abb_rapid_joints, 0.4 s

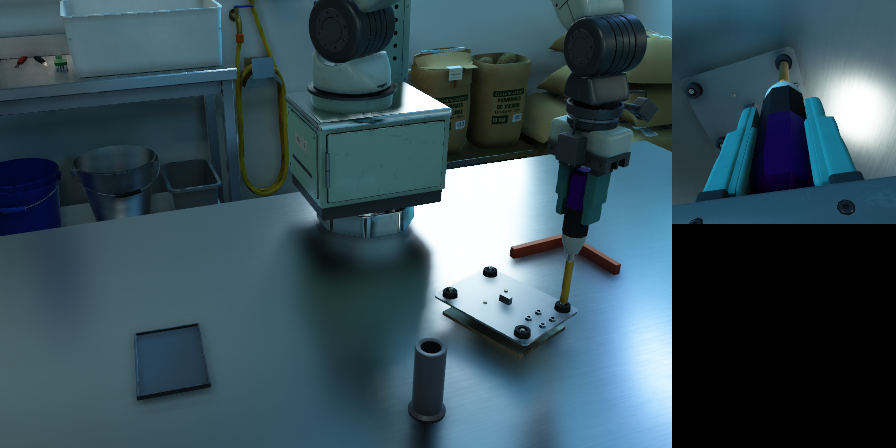R joints -32 39 -19 102 18 42 80, 468 123 960, 0 1 -100, 97 24 0, 32. Camera 1160 -483 1364, -84 30 -44, 34 94 -1
MoveAbsJ [-31.6,39.1,-18.6,101.9,17.9,41.6,79.6], vmax, fine, tool0;
g_MoveTo 32.3;

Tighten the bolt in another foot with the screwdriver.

MoveAbsJ [-31.6,39.6,-18.6,100.9,17.8,42.4,79.8], vmax, fine, tool0;
g_MoveTo 0.0;
